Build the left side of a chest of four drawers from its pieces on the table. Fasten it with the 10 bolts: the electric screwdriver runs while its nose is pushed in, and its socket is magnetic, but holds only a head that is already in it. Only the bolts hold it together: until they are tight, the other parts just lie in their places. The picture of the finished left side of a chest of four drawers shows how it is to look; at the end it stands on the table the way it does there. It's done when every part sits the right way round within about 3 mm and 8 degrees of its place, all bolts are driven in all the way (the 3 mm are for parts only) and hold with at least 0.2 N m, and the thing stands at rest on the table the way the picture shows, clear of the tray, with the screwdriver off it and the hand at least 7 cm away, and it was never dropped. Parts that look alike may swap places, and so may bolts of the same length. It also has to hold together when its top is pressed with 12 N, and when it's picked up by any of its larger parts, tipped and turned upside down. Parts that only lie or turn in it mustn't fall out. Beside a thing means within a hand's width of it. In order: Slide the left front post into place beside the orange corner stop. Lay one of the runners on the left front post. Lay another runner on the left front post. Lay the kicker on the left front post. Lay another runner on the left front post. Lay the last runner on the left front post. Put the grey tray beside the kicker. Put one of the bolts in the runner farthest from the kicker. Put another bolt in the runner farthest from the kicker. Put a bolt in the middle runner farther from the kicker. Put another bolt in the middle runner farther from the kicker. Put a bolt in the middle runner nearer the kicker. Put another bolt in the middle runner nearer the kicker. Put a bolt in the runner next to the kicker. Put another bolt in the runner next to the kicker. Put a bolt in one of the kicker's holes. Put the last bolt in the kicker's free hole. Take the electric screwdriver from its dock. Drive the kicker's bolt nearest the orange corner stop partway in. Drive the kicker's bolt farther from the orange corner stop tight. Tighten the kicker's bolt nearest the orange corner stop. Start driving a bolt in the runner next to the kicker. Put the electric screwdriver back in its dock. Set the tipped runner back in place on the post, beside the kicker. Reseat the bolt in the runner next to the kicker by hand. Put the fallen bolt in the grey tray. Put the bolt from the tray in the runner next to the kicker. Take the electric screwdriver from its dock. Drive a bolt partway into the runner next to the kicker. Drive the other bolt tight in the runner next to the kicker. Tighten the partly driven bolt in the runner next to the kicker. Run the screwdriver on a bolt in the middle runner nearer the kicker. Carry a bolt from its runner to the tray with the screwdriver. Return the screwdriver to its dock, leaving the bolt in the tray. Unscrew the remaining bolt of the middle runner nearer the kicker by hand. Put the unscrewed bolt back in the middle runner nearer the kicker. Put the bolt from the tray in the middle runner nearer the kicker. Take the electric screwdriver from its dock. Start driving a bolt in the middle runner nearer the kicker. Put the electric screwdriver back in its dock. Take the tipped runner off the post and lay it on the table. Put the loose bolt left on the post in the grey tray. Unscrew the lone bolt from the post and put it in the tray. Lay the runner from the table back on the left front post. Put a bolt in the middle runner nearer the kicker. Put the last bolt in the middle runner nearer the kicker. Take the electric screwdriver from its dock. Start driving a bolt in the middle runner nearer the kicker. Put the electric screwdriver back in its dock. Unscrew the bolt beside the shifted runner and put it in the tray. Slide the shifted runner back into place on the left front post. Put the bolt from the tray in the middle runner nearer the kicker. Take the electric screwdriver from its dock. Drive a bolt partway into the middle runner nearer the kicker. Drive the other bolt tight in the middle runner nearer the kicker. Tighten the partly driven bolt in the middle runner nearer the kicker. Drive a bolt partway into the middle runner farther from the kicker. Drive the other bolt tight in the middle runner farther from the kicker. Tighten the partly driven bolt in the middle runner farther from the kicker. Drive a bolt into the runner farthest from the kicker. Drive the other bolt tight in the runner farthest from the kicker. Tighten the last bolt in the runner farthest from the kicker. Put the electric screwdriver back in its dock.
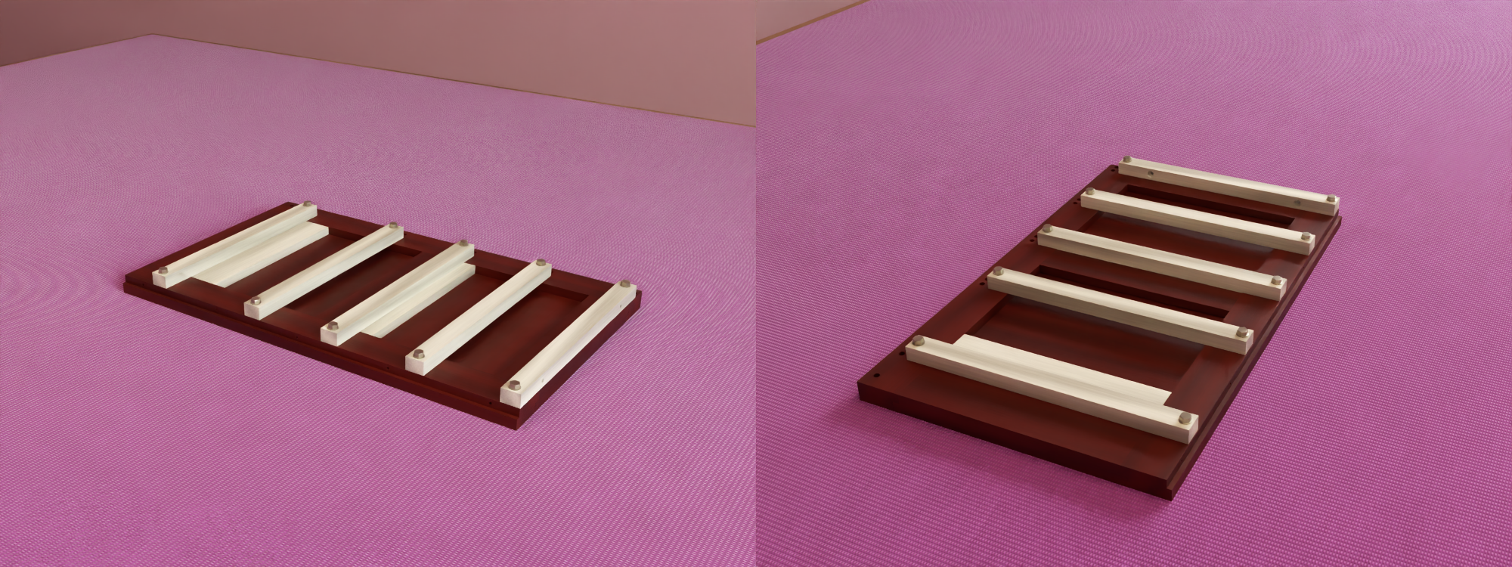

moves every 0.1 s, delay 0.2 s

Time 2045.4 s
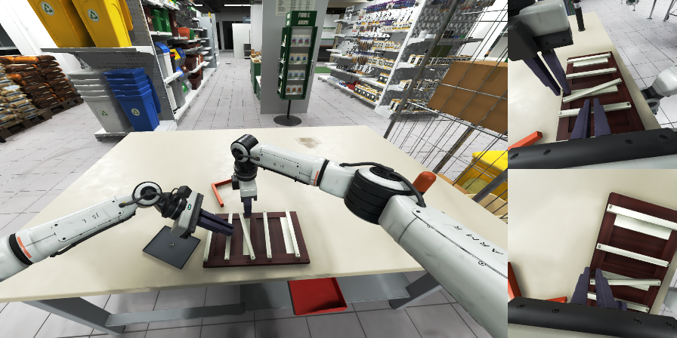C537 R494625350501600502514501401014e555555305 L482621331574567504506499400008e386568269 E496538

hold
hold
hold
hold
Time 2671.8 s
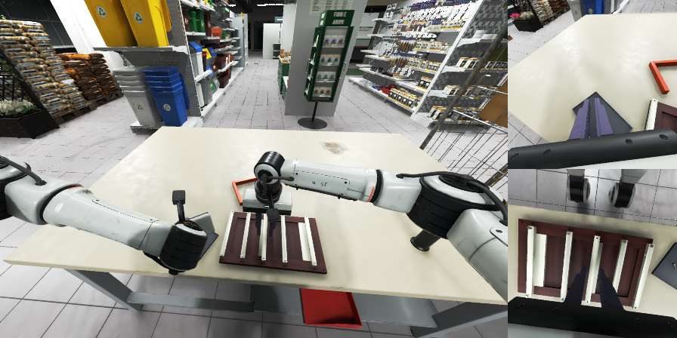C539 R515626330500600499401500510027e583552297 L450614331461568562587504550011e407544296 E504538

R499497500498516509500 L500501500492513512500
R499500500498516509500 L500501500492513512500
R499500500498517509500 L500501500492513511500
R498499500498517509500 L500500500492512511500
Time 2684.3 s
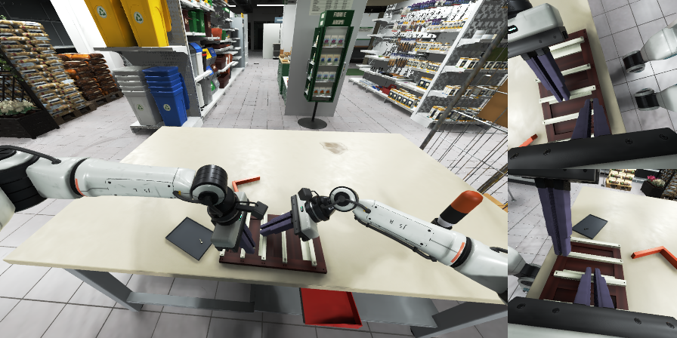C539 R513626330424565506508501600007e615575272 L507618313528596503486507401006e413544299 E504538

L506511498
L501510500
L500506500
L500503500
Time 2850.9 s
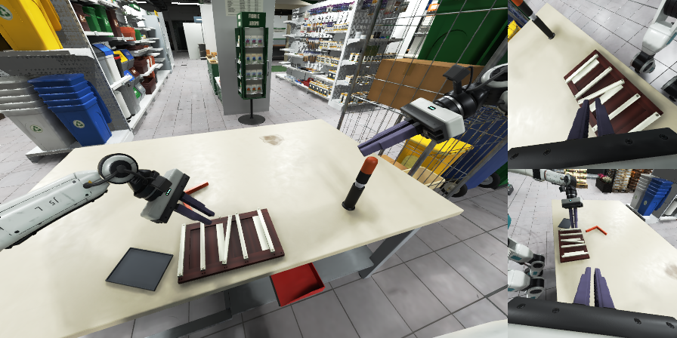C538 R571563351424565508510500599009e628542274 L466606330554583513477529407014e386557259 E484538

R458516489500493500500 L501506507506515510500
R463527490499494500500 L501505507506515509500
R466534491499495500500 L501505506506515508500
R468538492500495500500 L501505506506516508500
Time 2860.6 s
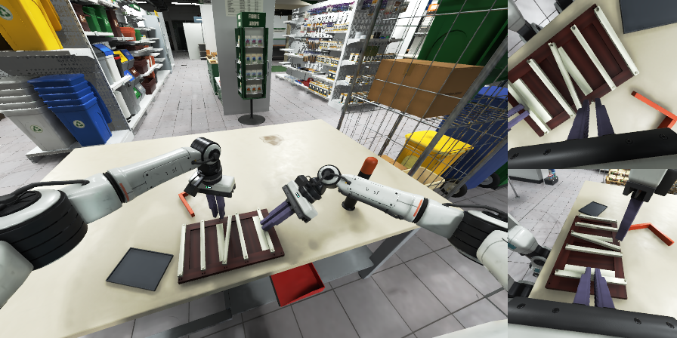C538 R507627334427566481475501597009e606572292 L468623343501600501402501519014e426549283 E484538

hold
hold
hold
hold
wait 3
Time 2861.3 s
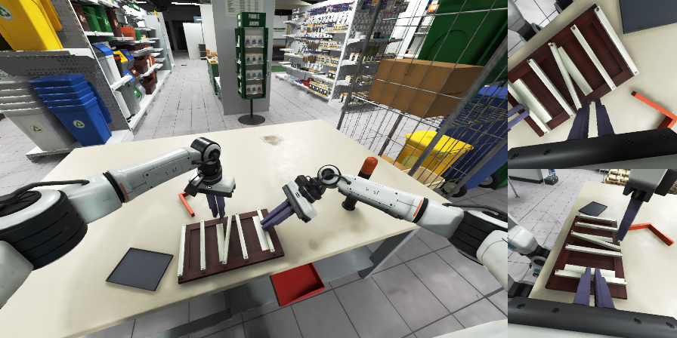C538 R507627334427566481475501597009e606572292 L468623343501600501402501519014e426549283 E484538

hold
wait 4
L500501501
L500503501
L500505501
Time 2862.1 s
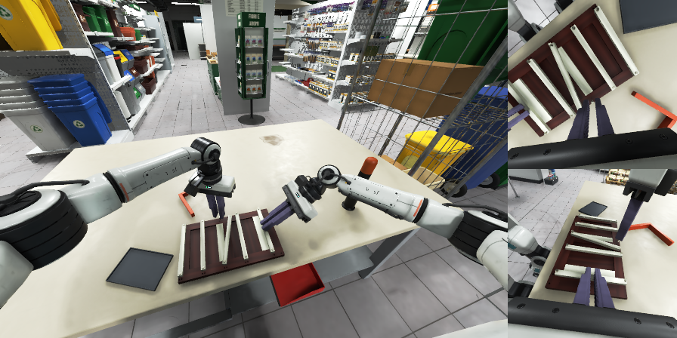C538 R507627334427566481475501597009e606572292 L468623343501600501402501519014e426549283 E484538

L500506501
L500505500
L500504500
L500503500
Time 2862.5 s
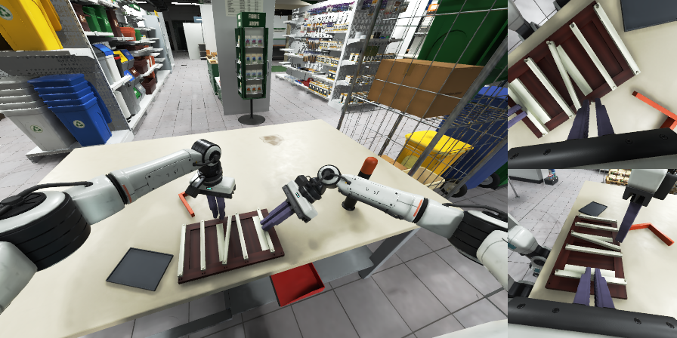C538 R507627334427566481475501597009e606572292 L468625344501600501402501519014e426550283 E484538

L500503500
hold
hold
L500500501500500501486
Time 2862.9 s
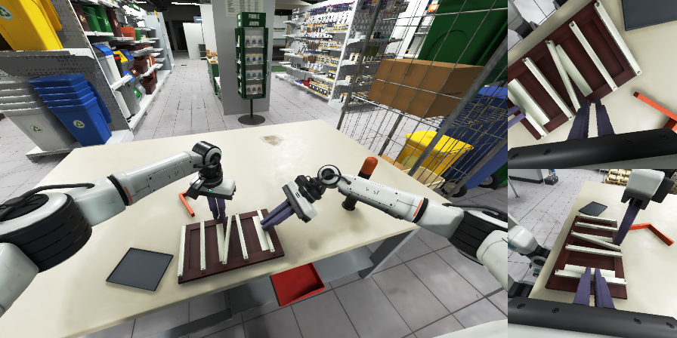C538 R507627334427566481475501597009e606572292 L468627344501600501402501519014e426551283 E484538

hold
L500500500500500500500
hold
hold
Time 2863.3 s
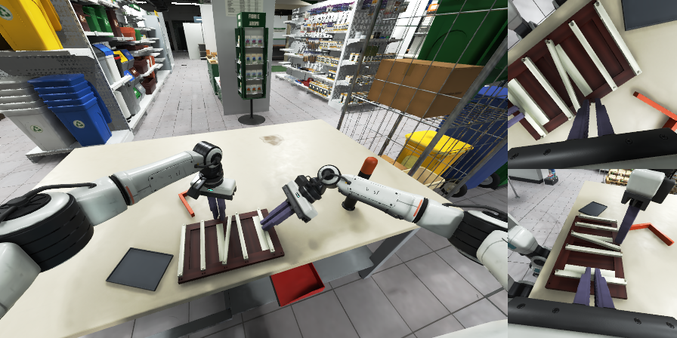C538 R507627334427566481475501597009e606572292 L468627344500600501402500519014e427551283 E484538

hold
hold
hold
hold
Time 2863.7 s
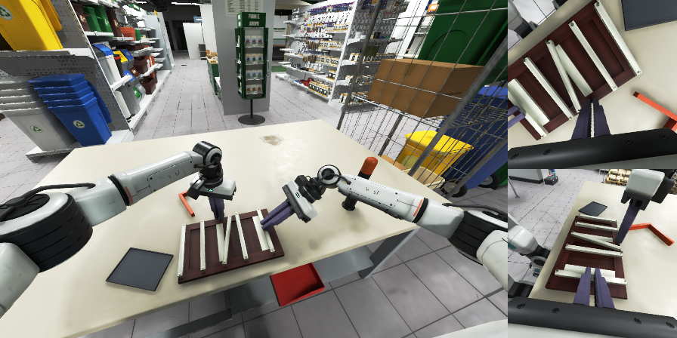C538 R507627334427566481475501597009e606572292 L468627344500600501402500519006e427551283 E484538

hold
hold
hold
hold
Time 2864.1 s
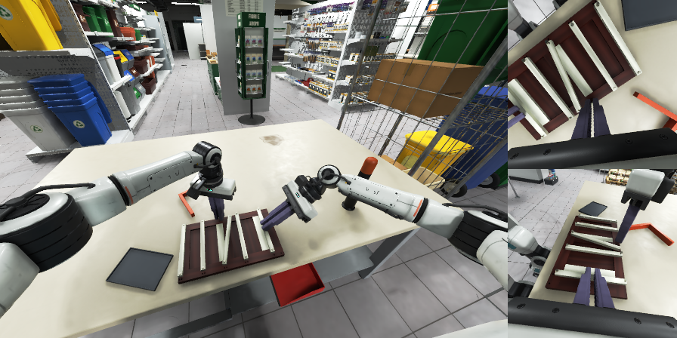C538 R507627334427566481475501597009e606572292 L468627344501600501402500519006e427551283 E484538

hold
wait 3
L500501500500498500500
L500500500500481500500
L500500500500462500500
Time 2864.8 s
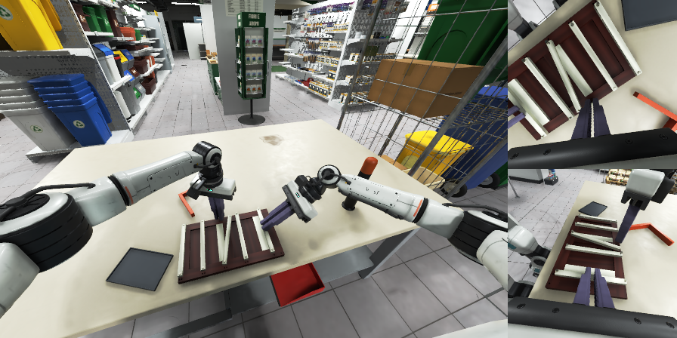C538 R507627334427566481475501597009e606572292 L468627344501600501402500519006e427551283 E484538

L500500500500452500500
L500500500500450500500
L500500500500450500500
L501500500500450500500
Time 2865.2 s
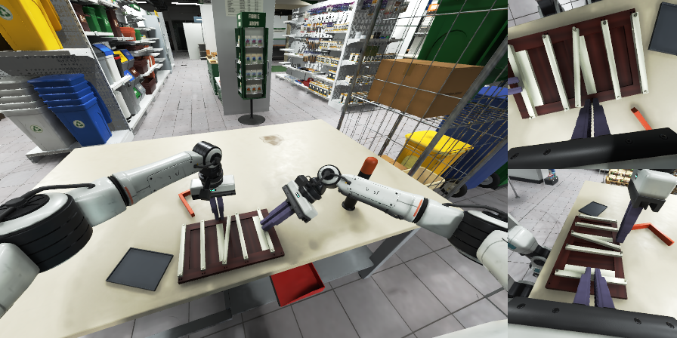C538 R507627334427566480475501597009e606572292 L469627344500600501404500472006e427551283 E484538

L501500500500450500500
L500500500500450499500
L501500501500450499500
L501500501500450500500
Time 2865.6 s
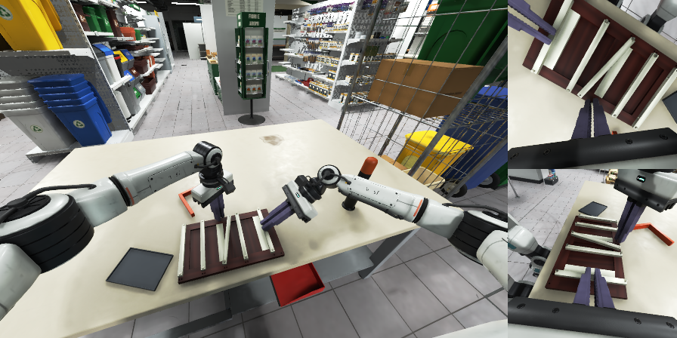C538 R507627334427566481475501597009e606572292 L469627345498600500450500414006e427551283 E484538

L501500501501450500500
L501500501501450500500
L500500501501451499500
L500500502500451500500
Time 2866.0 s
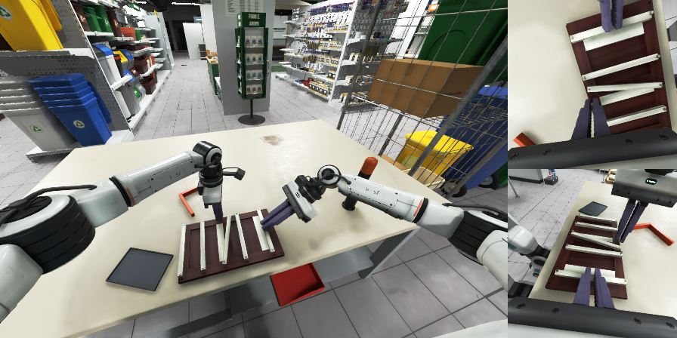C538 R507627334427566481475501597009e606572292 L469627346499600499523500403006e427552283 E484538

L500500502500450500500
L500500502501449500500
L500500501501450500500
L500500501501450500500
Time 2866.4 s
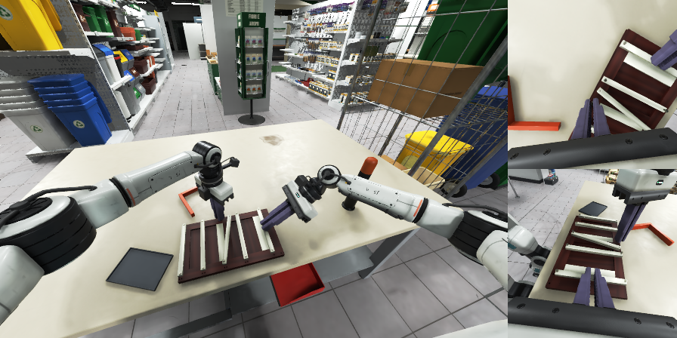C538 R507627334427566481475501597009e606572292 L468627347500600498583499444006e427552283 E484538

L500500501500450500500
L500500501500450500500
L500500501500450500500
L499500501500450500500
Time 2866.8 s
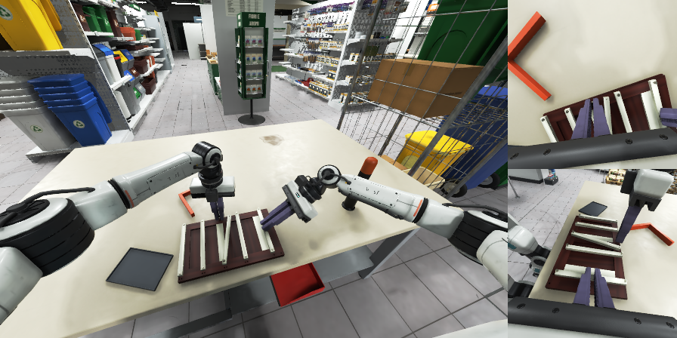C538 R507627334427566481475501597009e606572292 L467627347501600498599499516006e426553283 E484538

L499500501500450500500
L499500501500450501500
L499500501500450501500
L499500500500450500500
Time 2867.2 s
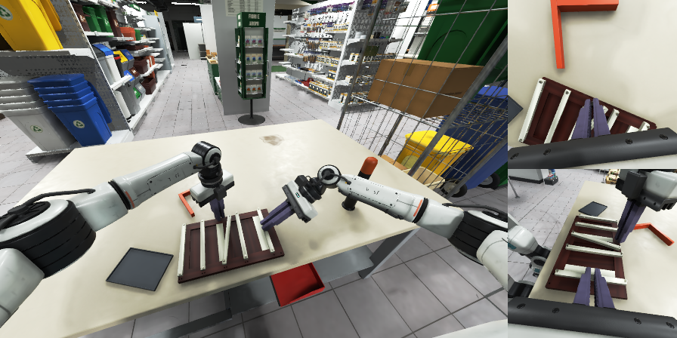C538 R507627334427566481475501597009e606572292 L466627346502600499561500580006e426554283 E484538

L499500500500450500500
L499500500500452500500
L499500500499469501500
L499500500499488500500
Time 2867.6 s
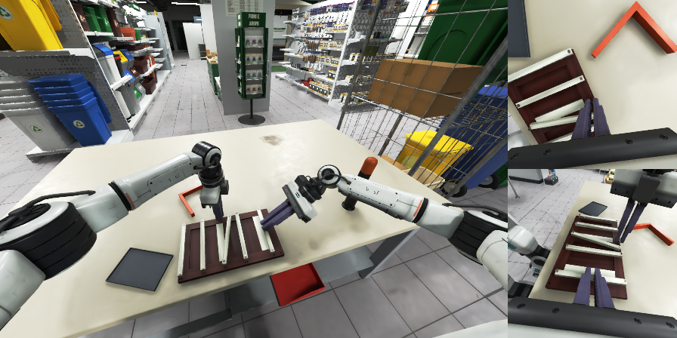C538 R507627334427566480475501597009e606572292 L466626344502600500490500599006e426555282 E484538

L499500500500498500500
hold
hold
hold
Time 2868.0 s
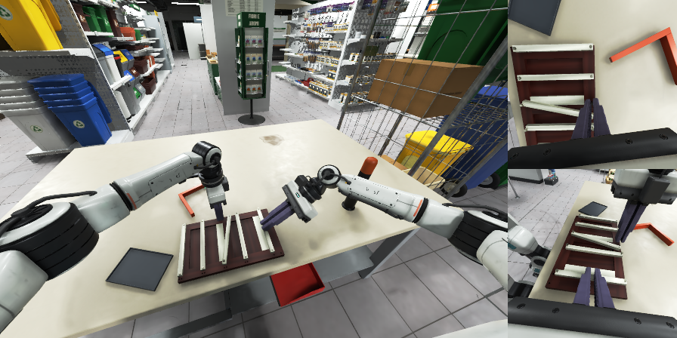C538 R506627334427566480475501597009e606572292 L467626344502600500462500593006e427555282 E484538

hold
hold
hold
hold
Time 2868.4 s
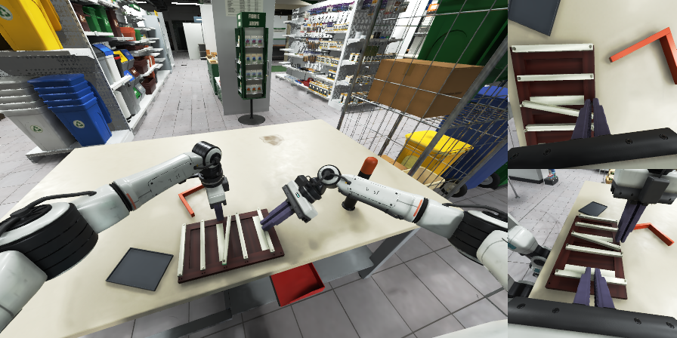C538 R507627334427566481475501597009e606572292 L467626344502600501462500593006e427555282 E484538

hold
hold
hold
hold
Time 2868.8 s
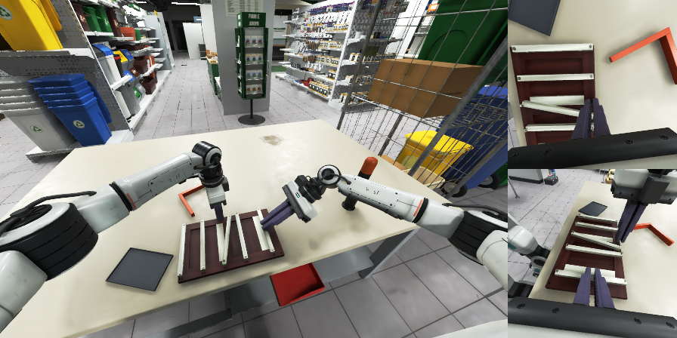C538 R507627334427566481475501597009e606572292 L467626344502600500462500593006e427555282 E484538

hold
hold
hold
hold
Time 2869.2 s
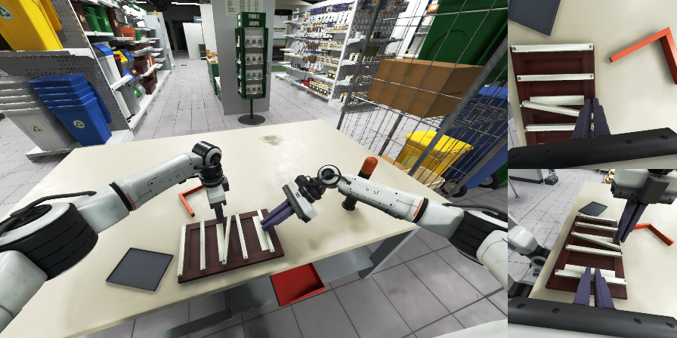C538 R507627334427566481475501597009e606572292 L467626344502600500462500593006e427555282 E484538

hold
hold
hold
hold
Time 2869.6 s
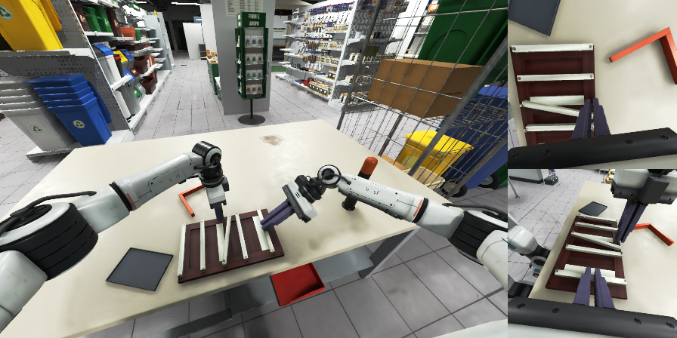C538 R507627334427566481475501597009e606572292 L467626344502600500462500593006e427555282 E484538

hold
L499501500500500500514
L499501500500500500508
hold
